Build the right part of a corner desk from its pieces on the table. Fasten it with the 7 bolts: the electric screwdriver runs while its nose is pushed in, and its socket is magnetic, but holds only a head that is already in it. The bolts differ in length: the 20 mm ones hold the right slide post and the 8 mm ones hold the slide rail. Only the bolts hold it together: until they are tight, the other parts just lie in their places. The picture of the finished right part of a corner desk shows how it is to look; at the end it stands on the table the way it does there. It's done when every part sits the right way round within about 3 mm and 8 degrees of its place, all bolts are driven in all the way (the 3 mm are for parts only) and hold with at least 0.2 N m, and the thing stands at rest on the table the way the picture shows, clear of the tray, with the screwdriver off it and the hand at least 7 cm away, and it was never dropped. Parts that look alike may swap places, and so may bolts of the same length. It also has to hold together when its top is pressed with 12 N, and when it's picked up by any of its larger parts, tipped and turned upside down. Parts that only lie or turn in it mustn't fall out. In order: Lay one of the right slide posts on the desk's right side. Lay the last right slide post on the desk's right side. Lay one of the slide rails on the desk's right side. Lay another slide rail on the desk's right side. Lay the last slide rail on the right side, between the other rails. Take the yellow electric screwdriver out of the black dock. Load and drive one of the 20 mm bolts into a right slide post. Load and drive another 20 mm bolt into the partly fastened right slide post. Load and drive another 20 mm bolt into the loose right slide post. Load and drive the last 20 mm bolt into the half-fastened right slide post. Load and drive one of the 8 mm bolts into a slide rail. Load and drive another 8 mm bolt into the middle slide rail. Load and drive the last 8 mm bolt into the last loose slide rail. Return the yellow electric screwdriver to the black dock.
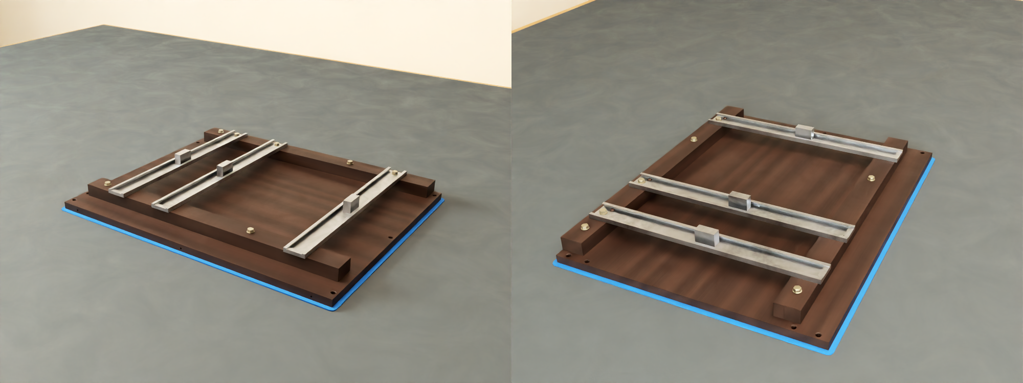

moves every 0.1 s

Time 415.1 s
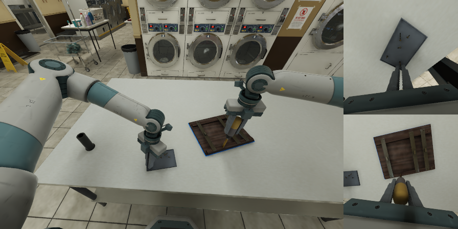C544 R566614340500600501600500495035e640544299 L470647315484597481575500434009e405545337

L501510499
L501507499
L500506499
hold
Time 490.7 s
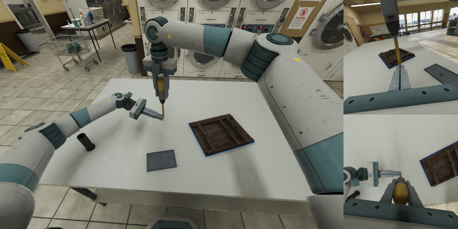C544 R485587374500600500592500462035e561528334 L486625374593530478477500403002e381592315

R500498499500552500500
R500499499500553500500
R500499499500553500500
R501499499501553500500
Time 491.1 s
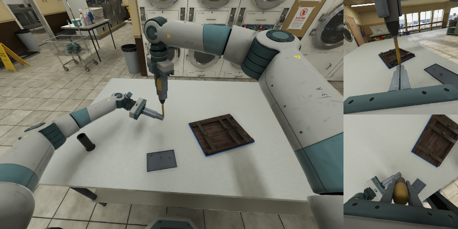C544 R485587374500600500556499417035e560526334 L485625374593530478477500403000e381592315

R501499498501552500500
R501499498501545500500
R501498499500535501500
R501498499500522501500
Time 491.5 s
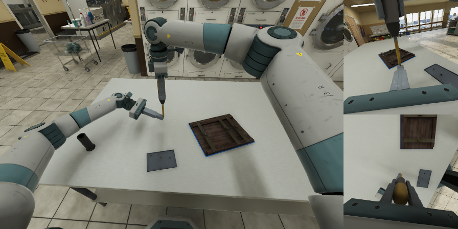C544 R485588374501600500512500401035e560524333 L486625374593530479477500403000e381592315

hold
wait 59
R501499499
hold
R501500499
